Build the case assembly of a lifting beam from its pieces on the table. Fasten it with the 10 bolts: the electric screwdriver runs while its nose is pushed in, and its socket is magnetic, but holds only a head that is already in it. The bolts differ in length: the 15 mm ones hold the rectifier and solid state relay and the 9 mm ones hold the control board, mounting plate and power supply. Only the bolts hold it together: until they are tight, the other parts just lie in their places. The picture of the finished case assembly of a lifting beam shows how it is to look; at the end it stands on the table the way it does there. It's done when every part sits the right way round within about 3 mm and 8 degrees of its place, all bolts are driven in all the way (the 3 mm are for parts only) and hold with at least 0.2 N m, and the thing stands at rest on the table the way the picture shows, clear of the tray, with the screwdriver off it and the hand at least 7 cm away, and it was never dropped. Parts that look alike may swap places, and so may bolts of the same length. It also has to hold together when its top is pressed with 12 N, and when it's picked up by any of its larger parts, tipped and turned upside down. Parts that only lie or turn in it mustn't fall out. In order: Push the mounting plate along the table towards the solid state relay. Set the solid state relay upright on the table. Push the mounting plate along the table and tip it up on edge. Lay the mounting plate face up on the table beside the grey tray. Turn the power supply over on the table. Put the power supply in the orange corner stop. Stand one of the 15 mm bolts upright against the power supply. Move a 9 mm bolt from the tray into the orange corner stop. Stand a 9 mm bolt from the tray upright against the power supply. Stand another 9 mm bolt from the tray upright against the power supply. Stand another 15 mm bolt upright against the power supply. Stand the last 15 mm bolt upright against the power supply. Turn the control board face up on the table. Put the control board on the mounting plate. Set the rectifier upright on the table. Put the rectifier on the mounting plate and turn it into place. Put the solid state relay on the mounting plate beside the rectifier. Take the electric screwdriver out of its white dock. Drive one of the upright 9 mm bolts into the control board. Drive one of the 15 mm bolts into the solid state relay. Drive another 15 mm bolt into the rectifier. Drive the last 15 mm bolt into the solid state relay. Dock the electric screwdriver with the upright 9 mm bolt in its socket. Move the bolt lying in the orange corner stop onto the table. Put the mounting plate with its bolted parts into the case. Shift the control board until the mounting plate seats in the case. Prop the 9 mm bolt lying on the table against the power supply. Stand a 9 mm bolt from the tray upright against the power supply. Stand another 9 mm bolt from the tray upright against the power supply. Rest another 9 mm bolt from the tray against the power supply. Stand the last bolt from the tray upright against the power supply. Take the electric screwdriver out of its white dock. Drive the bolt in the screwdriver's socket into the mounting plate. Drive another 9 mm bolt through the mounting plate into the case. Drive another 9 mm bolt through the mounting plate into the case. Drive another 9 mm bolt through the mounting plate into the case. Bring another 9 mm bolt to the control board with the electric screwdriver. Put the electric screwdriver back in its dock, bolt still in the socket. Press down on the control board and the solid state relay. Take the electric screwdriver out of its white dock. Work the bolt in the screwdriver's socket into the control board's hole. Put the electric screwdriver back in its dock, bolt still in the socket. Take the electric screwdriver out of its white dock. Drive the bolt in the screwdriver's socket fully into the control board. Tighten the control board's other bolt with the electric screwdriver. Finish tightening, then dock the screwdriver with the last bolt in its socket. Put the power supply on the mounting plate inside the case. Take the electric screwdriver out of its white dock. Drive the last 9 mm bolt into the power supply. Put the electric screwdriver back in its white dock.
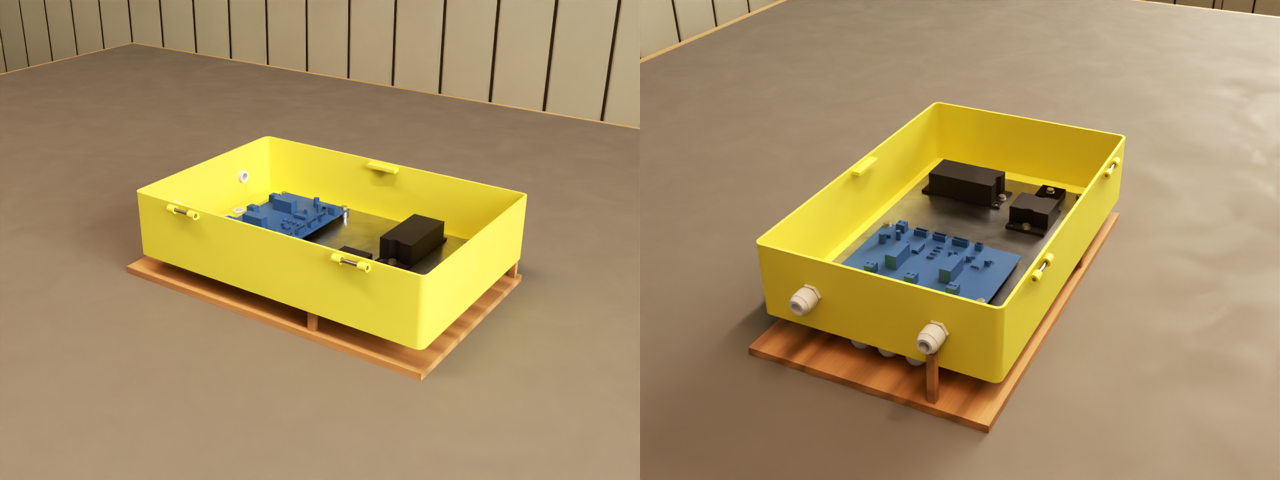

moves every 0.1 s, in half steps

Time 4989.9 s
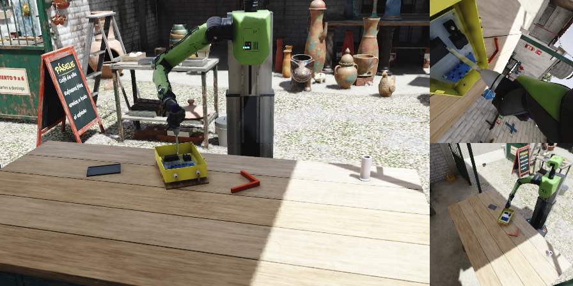C521 R448648697466516407593518469000t537565602i520535572m506534571r491530567e429609816

hold
hold
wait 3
Rm499508485
Rt497507495
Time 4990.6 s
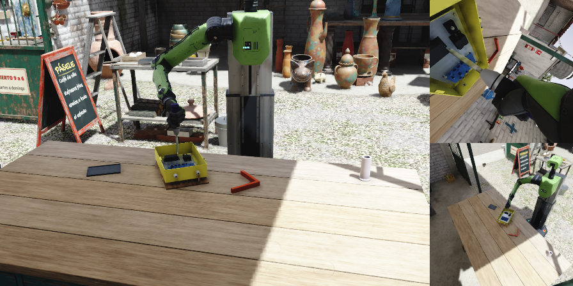C521 R448648697466516407593518469000t537565602i520535572m505534571r491530567e429609816

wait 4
Rm500508485
Rt497506497
Rr498510484
hold
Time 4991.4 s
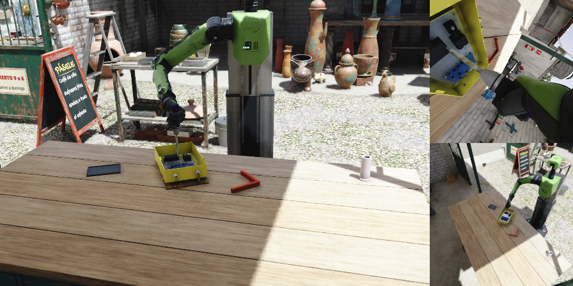C521 R448648697466516407593518469000t536565602i520535572m505534571r491530567e429609816

hold
hold
Rr499510484
Rm501508485
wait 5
Rr500510484
hold
Rm500508486
hold
hold
Rr499510484
hold
hold
hold
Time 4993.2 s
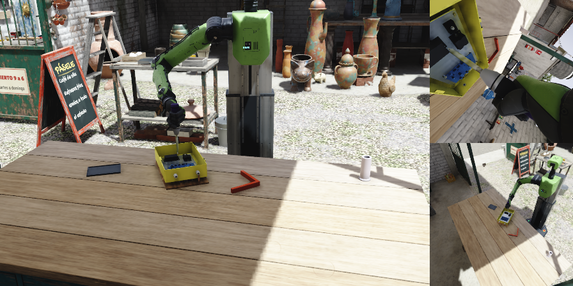C521 R448648697466516407593518469000t536565602i520535572m506534571r491530567e429609816

Rt498506497
Rm499508485
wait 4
Rm500508485
hold
Rt497507496
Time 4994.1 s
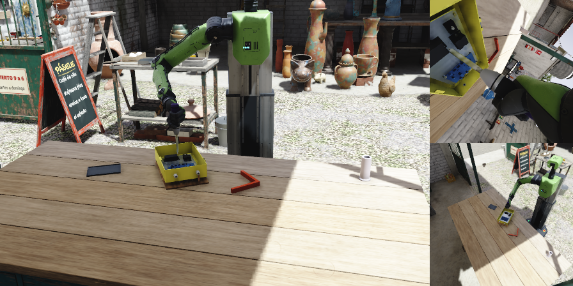C521 R448648697466516407593518469000t537565602i520535572m505534571r491530567e429609816

hold
hold
hold
hold
Rt498507495
Rm501508485
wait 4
Rm500508485r498510484
hold
hold
Rr499510484
hold
hold
Rt497506497
hold
hold
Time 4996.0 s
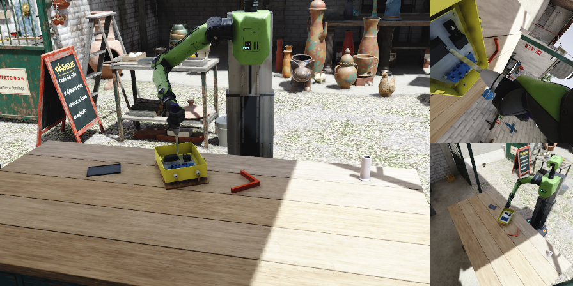C521 R448648697466516407593518469000t537565602i520535572m506534571r491530567e429609816

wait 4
Rm499508485
hold
Rr500510484
Rm500508485
hold
hold
Rr499510484
hold
hold
